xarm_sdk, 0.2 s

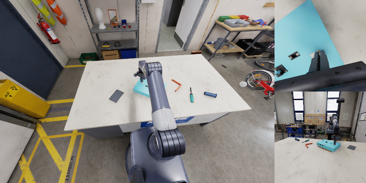R 700 24 84, -1 0 -100, 70 71 -1, 5. Base. Head -6 54. Camera 14 146 843, 58 -6 -81, -10 -99 0
arm.set_servo_cartesian([699.9, 24.4, 83.7, -179.5, -0.3, 135.4])
arm.set_gripper_position(35)
base.move(0.0, 0.0, 0.0)
head.move(-5.9, 53.9)

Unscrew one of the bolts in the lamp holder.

arm.set_servo_cartesian([700.6, 23.9, 82.7, -179.4, -0.4, 159.9])
arm.set_gripper_position(0)
